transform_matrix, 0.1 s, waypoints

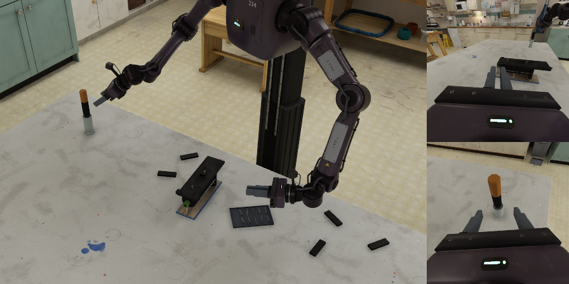R 546 -427 185, 50 -59 -64, -77 -64 0, 70. L 414 367 168, 63 -77 -10, -77 -63 -10, 10. Base. Camera 1302 1258 1332, -50 -62 -61, -78 62 1
right matrix: 0.410 -0.766 0.495 0.546 -0.493 -0.643 -0.586 -0.427 0.767 -0.003 -0.641 0.185; gripper: 0.070
left matrix: -0.017 -0.773 0.634 0.414 -0.141 -0.626 -0.767 0.367 0.990 -0.102 -0.098 0.168; gripper: 0.010
base: 0.000 0.000 0.000

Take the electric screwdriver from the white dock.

right matrix: 0.408 -0.768 0.494 0.545 -0.491 -0.640 -0.591 -0.427 0.770 -0.001 -0.638 0.185
left matrix: -0.012 -0.773 0.634 0.414 -0.137 -0.627 -0.767 0.366 0.991 -0.096 -0.098 0.167
base: 0.000 0.001 0.001
